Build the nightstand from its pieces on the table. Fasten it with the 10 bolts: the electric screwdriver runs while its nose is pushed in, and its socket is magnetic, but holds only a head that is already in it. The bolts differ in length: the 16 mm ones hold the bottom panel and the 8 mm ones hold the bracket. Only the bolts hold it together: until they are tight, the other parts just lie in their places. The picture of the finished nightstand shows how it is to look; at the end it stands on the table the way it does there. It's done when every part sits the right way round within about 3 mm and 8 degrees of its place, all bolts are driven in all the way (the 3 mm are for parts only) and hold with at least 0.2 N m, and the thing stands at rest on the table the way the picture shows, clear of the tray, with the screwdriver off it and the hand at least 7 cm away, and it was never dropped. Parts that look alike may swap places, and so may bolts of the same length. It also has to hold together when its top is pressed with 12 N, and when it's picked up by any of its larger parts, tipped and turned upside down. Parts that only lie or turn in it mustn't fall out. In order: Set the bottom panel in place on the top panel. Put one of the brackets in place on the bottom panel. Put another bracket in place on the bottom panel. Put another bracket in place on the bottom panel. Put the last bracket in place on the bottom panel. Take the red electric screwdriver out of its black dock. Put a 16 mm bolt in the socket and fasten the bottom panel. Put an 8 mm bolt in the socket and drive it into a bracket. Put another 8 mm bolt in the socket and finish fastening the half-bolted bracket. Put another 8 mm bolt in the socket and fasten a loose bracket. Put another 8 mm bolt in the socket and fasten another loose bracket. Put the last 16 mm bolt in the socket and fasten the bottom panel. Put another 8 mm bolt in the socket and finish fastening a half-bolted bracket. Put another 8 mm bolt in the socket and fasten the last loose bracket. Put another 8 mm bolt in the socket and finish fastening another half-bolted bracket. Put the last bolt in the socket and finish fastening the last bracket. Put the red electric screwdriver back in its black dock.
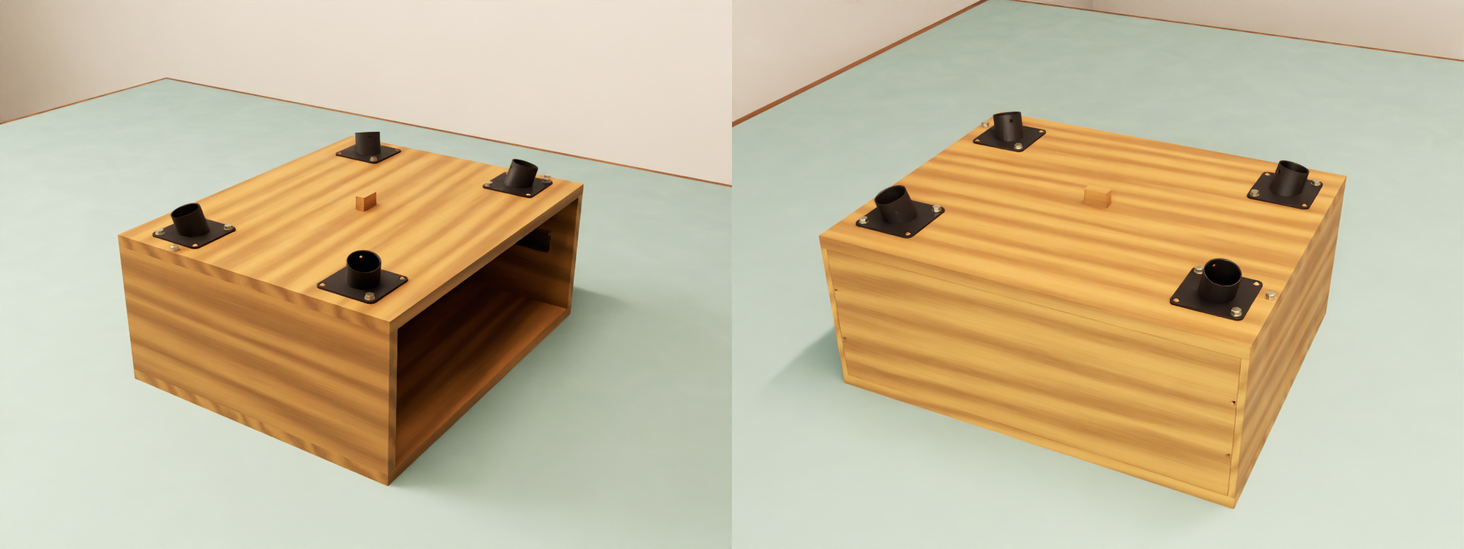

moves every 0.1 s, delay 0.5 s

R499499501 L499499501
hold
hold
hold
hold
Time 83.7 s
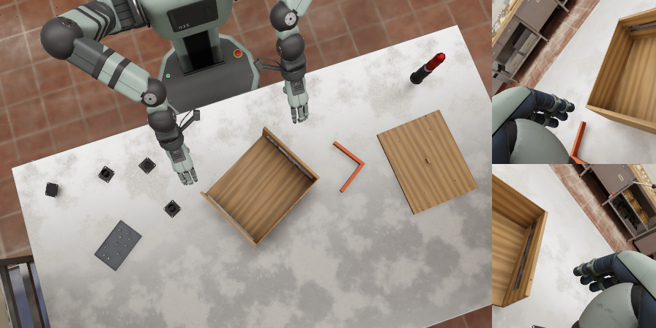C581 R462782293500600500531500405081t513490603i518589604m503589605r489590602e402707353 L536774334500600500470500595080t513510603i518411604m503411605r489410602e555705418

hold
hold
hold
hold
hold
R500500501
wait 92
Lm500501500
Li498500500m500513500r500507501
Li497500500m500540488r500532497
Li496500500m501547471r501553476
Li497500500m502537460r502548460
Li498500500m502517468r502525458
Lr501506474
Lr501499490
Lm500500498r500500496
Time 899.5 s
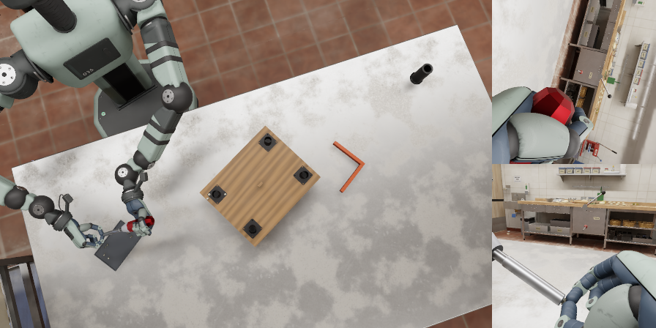C581 R392813241578562501519478404000t514533590i516544591m505537556r492535550e291770299 L428786241499437423446435553000t530445586i516471561m505472560r493475556e454774341

R500499504484509498500
R500499504485510498500
R501499503486510498500
R501499503492507500500
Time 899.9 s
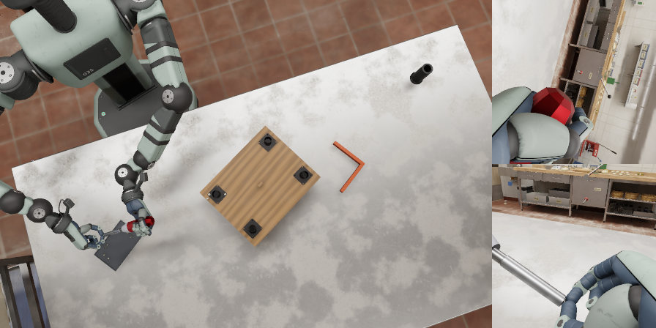C581 R392813242571570509520492402000t515534590i516544591m505537556r492535550e293768297 L428786241499437423446435553000t530445586i516471561m504472560r493475556e454774341

R501499502500503503500 Lm500490489
R501498502506500504500
R501498502509499505500
R498499501508499504500
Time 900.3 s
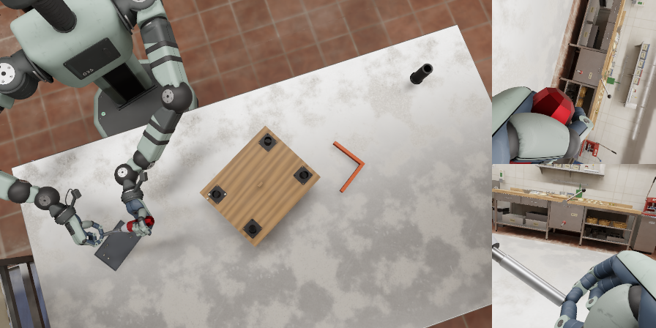C581 R392813242572567485506472404000t514534590i516544591m505537556r492535550e291770298 L427786241499437423446435553000t530445585i516471561m504472560r493475556e454774341

R496500500
R494501499
R493503499 L500498502499500500500t499493496
R495502500
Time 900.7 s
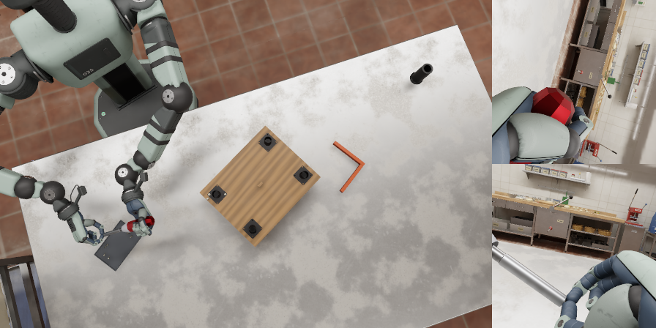C581 R392813242569569479501469405000t514534590i516544591m505537556r492535550e293770297 L428786241499437422446435553000t530445585i516471561m504472560r493475556e454774341

Rt500502499
hold
Lr499490488
hold
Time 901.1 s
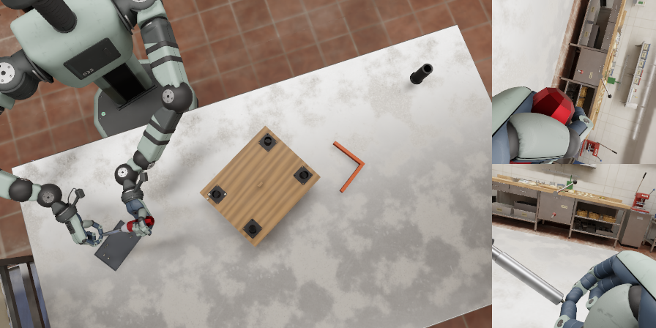C581 R391813241567573484503476403000t515534590i516544591m505537556r492535550e292768297 L428786241499437422446435553000t530445585i516471561m504472560r493475556e454774341

hold
Lm501490490
hold
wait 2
Lm500490489
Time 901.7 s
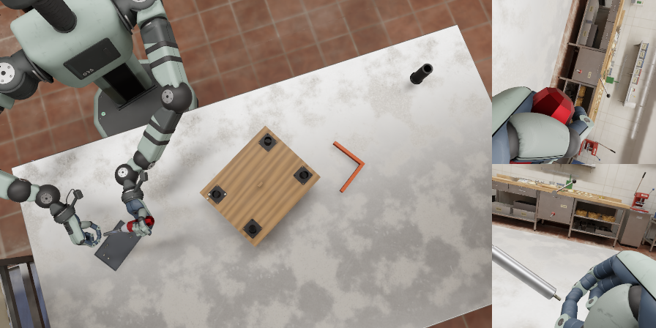C581 R390814241567573484503476403000t515535590i516543590m505537556r492535550e292769298 L427786241499436423446436554000t531445586i516471561m505472560r493475556e453774341

Lt497493495
hold
Lm499490489
hold
R500499502
hold
Lt498494497
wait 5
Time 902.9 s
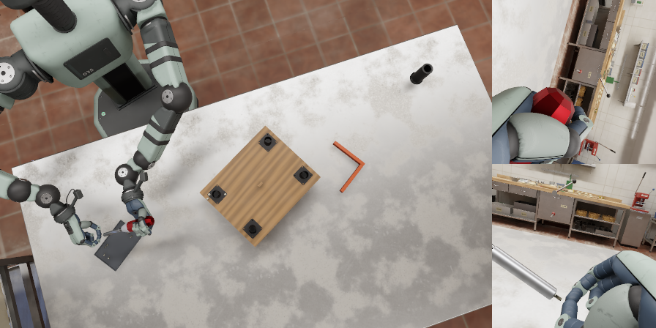C581 R390814241567573484503476403000t515535590i516543590m505537556r492535550e292769298 L427786241499436423446436554000t531445585i516471561m505472560r492475556e453774341

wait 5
Lm500490489
Lr499490487
Lt498493495
hold
hold
Ri500499500 L501498502
R498497502t500500499i500501500m500500502r500500502 L502497502
R499496504500499501500t500497501i499504501r500499504 L505496504501500499500
R504494507499498502500t500496501i499505501m500498504r500499505 L511493509501501496500
R512493511498496504500m500499504r500499504 L519490515501501493500
R524492516496493505500m500500504e514502489 L529486522502502488500
R535491520495491507500m500500502 L535483528503502484500e533463517
R541492522496490508500m500500502e530499479 L538481532503503481500
R544491524495490508500m500500501 L539478533503503480500
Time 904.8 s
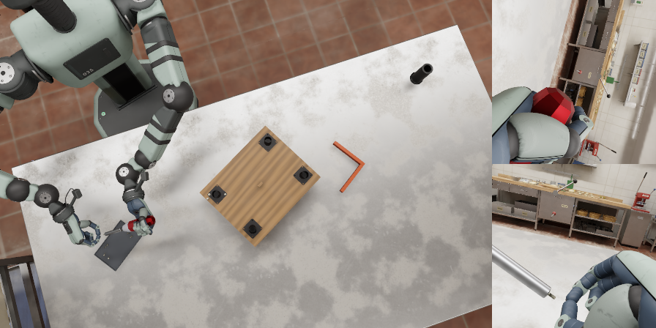C581 R389813242566573485504476403000t515533590i516546591m505537557r492534552e291768298 L429785242498437423445436554000t531445585i516471561m505472560r492475556e455773342

R544496525495490508500 L539481534503503480500m501490490
R546491524495489508500 L540478534503503480500e512456524
R545493524495489508500e547493483 L541479534503503479500
R545492524495490508500 L540479533503503479500e509467526
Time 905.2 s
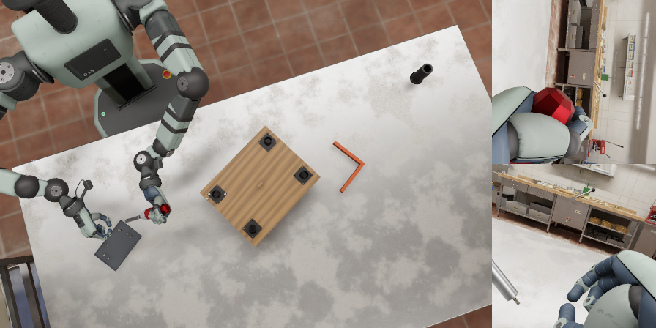C581 R401810248561578488517472406000t515531591i515549592m505536561r492533555e297767294 L441780251483441421435446554000t531445585i516471561m505472560r492475556e467763347

R544493524495490508500e551492489 L539480533504503479500i501491485
R545490524495489508500 L539477532503503480500m500490489
R544494525496489508500 L539481533503503480500e510480530
R545492525495489508500e552489501 L537479532503503480500m499490489
